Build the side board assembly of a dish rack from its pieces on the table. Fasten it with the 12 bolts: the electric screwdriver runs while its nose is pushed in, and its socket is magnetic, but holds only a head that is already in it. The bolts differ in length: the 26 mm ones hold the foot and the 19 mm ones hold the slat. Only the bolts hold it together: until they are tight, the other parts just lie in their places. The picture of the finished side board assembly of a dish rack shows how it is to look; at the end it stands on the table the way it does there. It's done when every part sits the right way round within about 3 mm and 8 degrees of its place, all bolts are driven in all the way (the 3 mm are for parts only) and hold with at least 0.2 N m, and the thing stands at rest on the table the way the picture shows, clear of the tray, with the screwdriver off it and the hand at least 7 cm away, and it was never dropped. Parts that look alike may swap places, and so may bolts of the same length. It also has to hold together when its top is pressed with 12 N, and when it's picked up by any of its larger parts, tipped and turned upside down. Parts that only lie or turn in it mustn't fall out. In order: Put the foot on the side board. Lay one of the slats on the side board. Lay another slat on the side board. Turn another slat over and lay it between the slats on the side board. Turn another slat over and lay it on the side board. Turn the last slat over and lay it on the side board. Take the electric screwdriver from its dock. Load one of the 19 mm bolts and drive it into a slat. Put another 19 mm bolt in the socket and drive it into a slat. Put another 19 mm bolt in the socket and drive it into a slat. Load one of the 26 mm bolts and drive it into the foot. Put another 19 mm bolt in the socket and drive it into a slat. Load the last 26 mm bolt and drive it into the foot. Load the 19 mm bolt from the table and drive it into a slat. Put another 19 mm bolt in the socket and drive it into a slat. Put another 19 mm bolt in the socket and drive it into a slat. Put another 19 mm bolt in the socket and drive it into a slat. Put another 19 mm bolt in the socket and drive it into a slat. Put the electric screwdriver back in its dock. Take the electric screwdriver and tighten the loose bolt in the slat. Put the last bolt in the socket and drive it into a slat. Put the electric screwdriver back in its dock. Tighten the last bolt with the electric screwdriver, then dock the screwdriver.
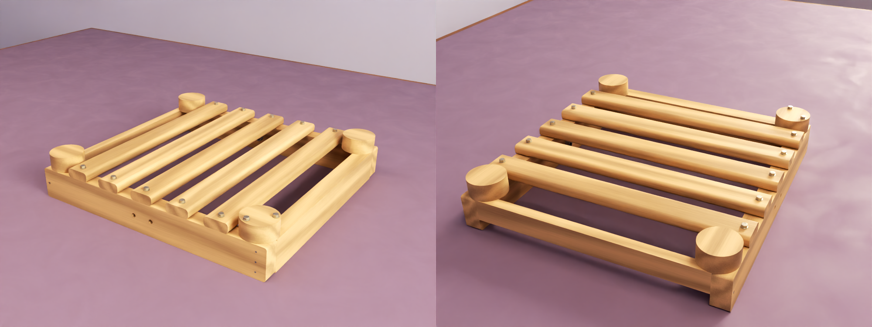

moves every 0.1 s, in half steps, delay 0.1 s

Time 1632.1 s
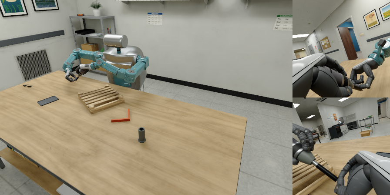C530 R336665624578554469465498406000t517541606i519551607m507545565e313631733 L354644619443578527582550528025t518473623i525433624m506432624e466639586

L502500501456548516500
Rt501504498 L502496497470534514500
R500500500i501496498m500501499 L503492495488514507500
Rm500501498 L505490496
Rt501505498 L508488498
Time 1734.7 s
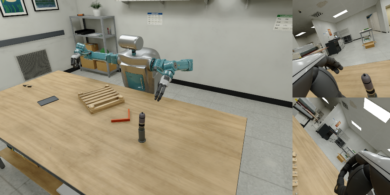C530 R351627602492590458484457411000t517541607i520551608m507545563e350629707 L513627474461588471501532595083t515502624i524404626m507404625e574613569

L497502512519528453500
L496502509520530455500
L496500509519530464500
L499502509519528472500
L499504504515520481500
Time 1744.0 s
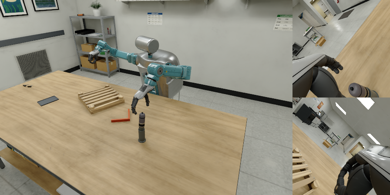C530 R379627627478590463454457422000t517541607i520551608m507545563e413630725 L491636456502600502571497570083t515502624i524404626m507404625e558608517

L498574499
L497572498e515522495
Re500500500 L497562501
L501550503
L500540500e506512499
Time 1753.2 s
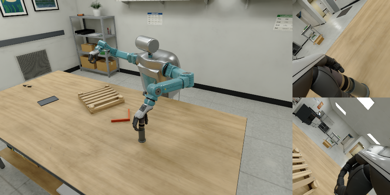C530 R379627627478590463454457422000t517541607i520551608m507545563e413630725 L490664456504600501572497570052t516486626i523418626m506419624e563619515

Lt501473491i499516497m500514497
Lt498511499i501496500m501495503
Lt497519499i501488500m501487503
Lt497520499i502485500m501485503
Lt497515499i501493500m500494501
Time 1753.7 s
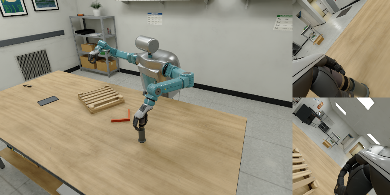C530 R379627627478590463454457422000t517541607i520551608m507545563e413630725 L490664456504600501572497570051t516487624i523421625m507420625e563619515

Li500499500
hold
Lt499499500
Lt500497500
Lt500495500
Lt500495501
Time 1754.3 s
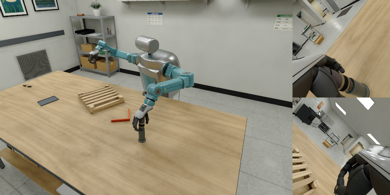C530 R379627627478590463454457422000t517541607i520551608m507545563e413630725 L490664456504600501571497570063t514495623i524417625m507417626e563619515

Lt500495501
hold
Lt501499500i500502500m500503499
Li500505500m500505499
Li500505500m500505500
Lt500496500i500501500m500501500
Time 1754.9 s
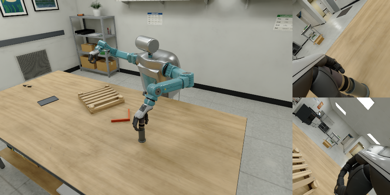C530 R379627627478590463454457422000t517541607i520551608m507545563e413630725 L490664456504600501571497570056t515491624i524419625m507420625e563619515

Lt501484499i499505499m500505499
Lt502469495i499512498m499511497
Lt503461490i499517497m499517495
Lt498506501i501497501m500497501
Lt498511502i501492502m501492503
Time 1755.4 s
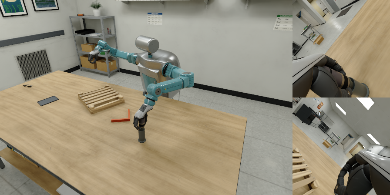C530 R379627627478590463454457422000t517541607i520551608m507545563e413630725 L490664456504600501572497570028t517474623i523431624m506431623e564619515

Lt497512502i501491502m501491503
Li500497500m500497501
hold
Li500501499m500501499
Lt499498500i500501500
Lt499496500m500501500
Lt500495499
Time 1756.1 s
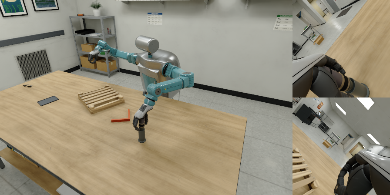C530 R379627627478590463454457422000t517541607i520551608m507545563e413630725 L490664456504600501572497570049t514487625i524424625m506423625e563619515

Lt500494499
hold
Lt500496500
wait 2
Lt499500500i500505500m500505500
Lt500501500
Li500505500m500505500
Li500505500m500505500
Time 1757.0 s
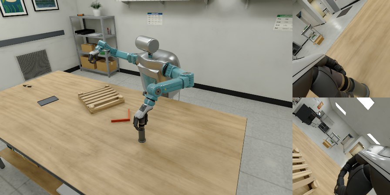C530 R379627627478590463454457422000t517541607i520551608m507545563e413630725 L490664456504600501572497570041t515484624i524428625m506428625e563619515

Li500505500m500505500
Li500505500m500505500
Li500501499m500501499
Lt500484498i499506498m500507497
Lt502469493i498514496m499514494
Lt503460486i497520493m499520491
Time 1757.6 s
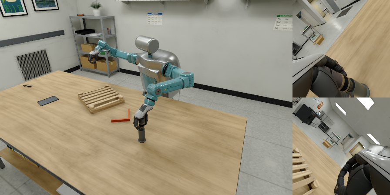C530 R379627627478590463454457422000t517541607i520551608m507545563e413630725 L490664456504600501572497570035t516482624i524433625m506432625e563619515

Lt503468489i497520493m499520491
hold
hold
hold
hold
hold
hold
Lt502469489
hold
hold
hold
hold
hold
hold
hold
hold
hold
hold
hold
hold
hold
hold
hold
hold
hold
hold
hold
hold
hold
Lt502469489
hold
hold
hold
hold
hold
hold
Lt501469489
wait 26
Lt501470489
hold
hold
hold
hold
hold
hold
Li497520492
hold
hold
hold
hold
hold
hold
hold
hold
hold
hold
hold
hold
hold
hold
hold
hold
hold
hold
hold
Lm500520490
hold
hold
hold
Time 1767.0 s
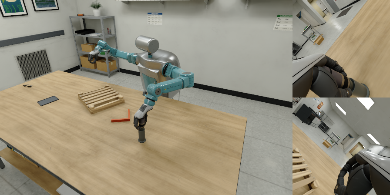C530 R379627627478590463454457422000t517541607i520551608m507545563e413630725 L490664456503600501572497570026t515475623i524434625m508433625e563619515

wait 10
Lt502470489
Lt501475492i498516494m498516493
Lt500490498i499506498m499506498
Lt500501500i500499500m501500500
Lt500501500m501499500
Lt500501500i500499500m501499500
Lt499501500i499498500m500498500
Lt499504500i499495500m500494499
Lt499509501i499488500m499488499
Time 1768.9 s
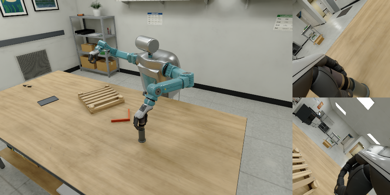C530 R379627627478590463454457422000t517541607i520551608m507545563e413630725 L490664456504600501571497570033t516479623i524431625m508430626e563619515

Lt499509501i500490500m499491500
Lt499507501i500495500m499496500
Lt499504500i500498500m499499500
L504524498t499508500i500494500m500494500
L503526495t499507500
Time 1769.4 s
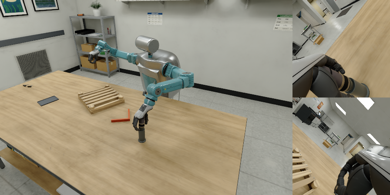C530 R379627627478590463454457422000t517541607i520551608m507545563e413630725 L490664456504600501571497570055t515490624i523421625m507420625e563619515

L503528495t500506500m500496500
L504530498t500502500i500503500m500503500
L504532498t500495500i500503500m500502500
Lt501480500i500508500m500508499e498498499
Lt502466496i499514499m499513497
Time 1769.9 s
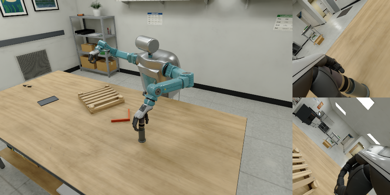C530 R379627628478590463454457422000t517541607i520551608m507545563e413630725 L489665456503600501571497570064t515497624i523418625m507417625e563620515

Lt503459491i499518497m499518495
Lt499506500i501495500m500496501
Lt498514501
Lt497516501i501488501m501488503
Lt498509500i500496500m500496501
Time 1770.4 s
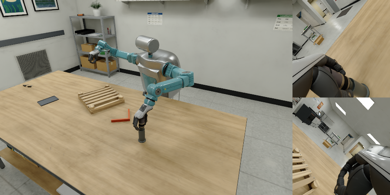C530 R379627628478590463454457422000t517541607i520551608m507545563e413630725 L489665456503600501572497570045t516483624i524423625m506423624e563618515

hold
Lt499499500i500502500m500502500
Lt500498500i500505500m500505500
Lm500505500
Lt500494500i500501500m500501499
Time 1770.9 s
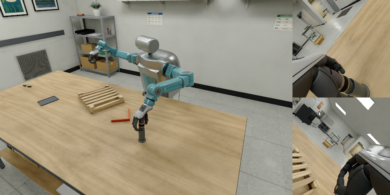C530 R379627628478590463454457422000t517541607i520551608m507545563e413630725 L489665456503600501572497570055t515491624i524421625m506421625e563618515

Lt501482499i499505500m500505499
Lt502468495i499512498m500511497
Lt503462489i498517496m499516495
Lt498505501i501496500m500497501
Lt498508502i501492502m500493503
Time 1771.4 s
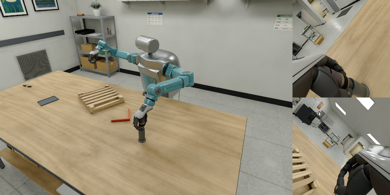C530 R379627628478590463454457422000t517541607i520551608m507545563e413630725 L490665456503600501572497570028t517475623i523432624m506431623e563618515

Lt497509502i501491502m501492503
Lt498505501i500497501m500497501
Lt498501500
Li500501500
Lt498497500
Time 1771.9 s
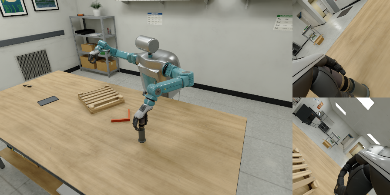C530 R379627628478590463454457422000t517541607i520551608m507545563e413630725 L489665456503600501572497570047t515487625i524424626m506424626e563618515

Lt499496500
Lt499495500
Lt499494500
Lt499497500i500502500m500501500
Lt500499500i500507500m500507500
Li500513500m500512500
Lt501493499i500502499m500502499
Lt501479496i499505498m500504497
Lt503465490i498510495m500509494
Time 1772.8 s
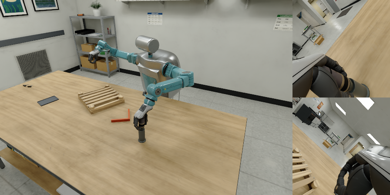C530 R379627628478590463454457422000t517541607i520551608m507545563e413630725 L489665456503600501572497570037t515485625i524433626m506432626e563618515

Lt503462487i498515495m499514494
Lt503466487
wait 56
L504528493
L504524493
L504516493
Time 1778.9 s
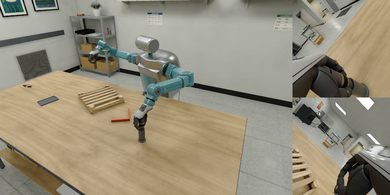C530 R379627628478590463454457422000t517541607i520551608m507545563e413630725 L490665456504600501572496570026t517474623i524433624m505432624e563618515

L506506494
L506490494
L508472495
L507450497498498499500
L504432501
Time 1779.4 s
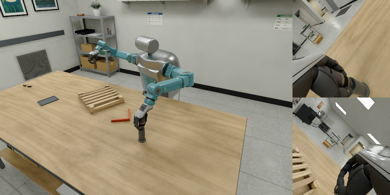C530 R378627627478590463454457422000t517541607i520551608m507545563e413630725 L490662456505600502572495570026t518474623i524433625m505432624e563618515

L497426505
L496428509500502500500
L495434518500506500500
L490440529500508500500e497472508
L483450544500510500500t501469487
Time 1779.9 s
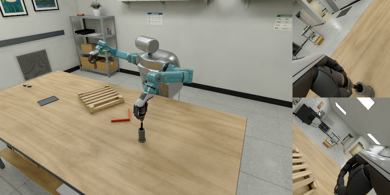C530 R379627627478590463454457422000t517541607i520551608m507545563e413629725 L491645458505600501572495569026t517474623i524433625m505432624e561612516

L474460562500514500500
L470472576501518498500t501469488
L466480588501522498500
L464486596500524500500e510490507
L463490597502524501500
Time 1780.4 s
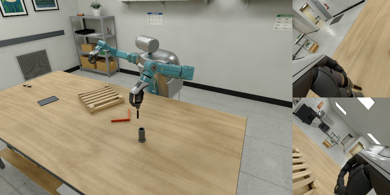C530 R379627627478590463454457422000t517541607i520551608m507545563e414629726 L484635475506600500581495558026t517474623i524433625m505432624e563608518

L461492599503524499500
L461490599503524499500
L460492598502524501500e487482506
L458494597502524501500
L458494597500524500500
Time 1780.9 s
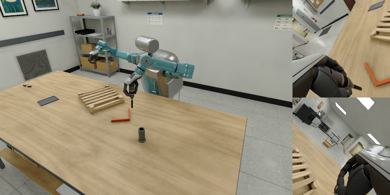C530 R379627627478590463454457422000t517541607i520551608m507545563e413630725 L474633501506600500592495538026t517474623i524433625m505432624e562605519

L460494598500524500500
L460498598503524499500e465478506
L458498594503524499500i498515495
L459498592500524500500
L460502594500522500500e455480511
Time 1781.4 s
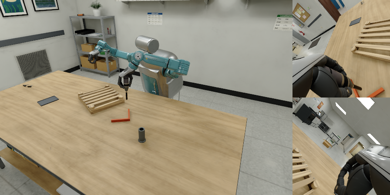C530 R379627627478590463454457422000t517541607i520551608m507545563e413629725 L463632527506600499598495517026t517473623i524433625m505432624e554599520

L461502596502524501500
L463500597503524499500e450478518
L464502598503524499500
L463502597500524500500
L463504597500524500500e438482526
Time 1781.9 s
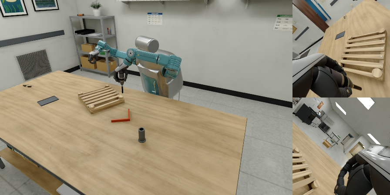C530 R379627627478590463454457422000t517541607i520551608m507545563e413630725 L453633553506600498600494495026t517473623i524433625m505432624e540594524

L460504598503524499500
L458504597503524499500
L459504595500524500500e432490539
L461504596500522500500
L461504596502522501500
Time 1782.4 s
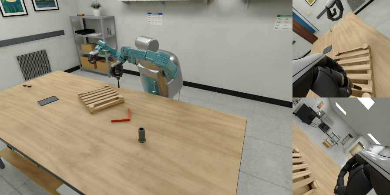C530 R379627627478590463454457422000t517541607i520551608m507545563e413630725 L442635579506600497596493473026t517473623i524433625m505432624e522591533

L461506592502524501500e436500547
L467508583500522500500
L473506573500518500500m501514494
L477504561503514499500
L480504545502510501500t501470488
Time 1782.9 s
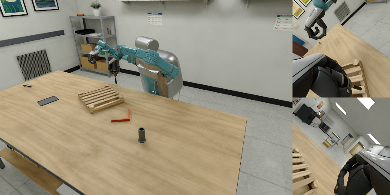C530 R379627627478590463454457422000t517541607i520551608m507545563e413630725 L433636602506600495589492455026t517473623i524433625m505432624e505591545

L486502529500508500500
L492500519
L497500508502502501500
hold
hold
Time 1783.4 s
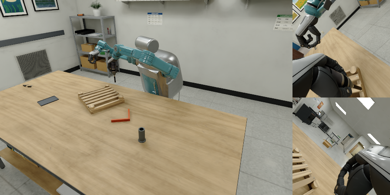C530 R379627627478590463454457422000t517541607i520551608m507545563e413630725 L429637610506600496586492449026t517473623i524433625m506432624e500593550

hold
hold
Lm499514494
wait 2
B502494500
B507481500
